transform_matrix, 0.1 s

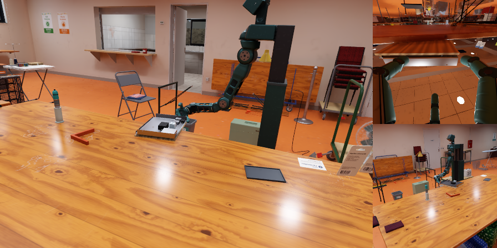R 455 180 27, -18 97 17, -83 -24 50, 119, tips 0 -68 152, 59 34 153, -59 34 152. Base. Camera -119 1546 494, 33 -88 -34, -93 -37 5
matrix: -0.521 -0.833 -0.184 0.455 0.048 -0.244 0.968 0.180 -0.852 0.496 0.167 0.027; gripper: 0.119; thumb: 0.000 -0.068 0.152; index: 0.059 0.034 0.153; middle: -0.059 0.034 0.152
base: 0.000 0.000 0.000

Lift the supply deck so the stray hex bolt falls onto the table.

matrix: -0.521 -0.827 -0.209 0.457 0.041 -0.269 0.962 0.180 -0.852 0.493 0.174 0.018; gripper: 0.120; thumb: 0.000 -0.068 0.153
